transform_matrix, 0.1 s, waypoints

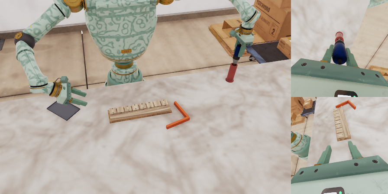R 473 -258 892, -1 81 -59, 100 1 0, 54. L 353 581 953, 0 -2 -100, -100 -1 0, 37. Base. Camera 1365 -165 1711, -71 16 -69, 22 98 0
right matrix: -0.003 1.000 -0.007 0.473 0.593 0.007 0.806 -0.258 0.806 -0.002 -0.593 0.892; gripper: 0.054
left matrix: 0.007 -1.000 0.001 0.353 -1.000 -0.007 -0.024 0.581 0.024 0.000 -1.000 0.953; gripper: 0.037
base: 0.000 0.000 0.000

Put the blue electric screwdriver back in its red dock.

right matrix: 0.002 1.000 -0.005 0.473 0.584 0.003 0.812 -0.258 0.812 -0.005 -0.584 0.892
left matrix: 0.008 -1.000 -0.002 0.352 -1.000 -0.008 -0.023 0.580 0.023 0.002 -1.000 0.948; gripper: 0.027
